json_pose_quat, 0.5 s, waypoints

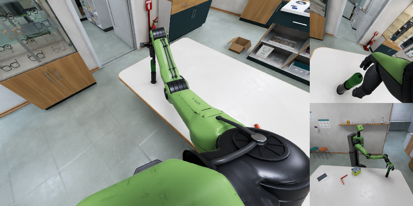R 735 -266 976, 0 -2 -100, 97 -24 1, 70, tips 15 4 125, 23 89 125, 7 89 125, -10 40 66. Base. Head -22 56. Camera 116 -27 1435, 52 -21 -83, -38 -93 0
{"arm": {"position": [0.735, -0.266, 0.976], "rotation": [0.008, 0.786, 0.618, -0.004], "gripper": 0.070, "thumb": [0.015, 0.004, 0.125], "index": [0.023, 0.089, 0.125], "middle": [0.007, 0.089, 0.125], "ring": [-0.010, 0.040, 0.066]}, "base": [0.000, 0.000, 0.000], "head": [-0.385, 0.977]}

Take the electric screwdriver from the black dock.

{"arm": {"position": [0.737, -0.267, 0.902], "rotation": [0.013, 0.780, 0.626, -0.005], "thumb": [0.015, 0.004, 0.124], "ring": [-0.010, 0.040, 0.067]}, "head": [-0.385, 0.975]}
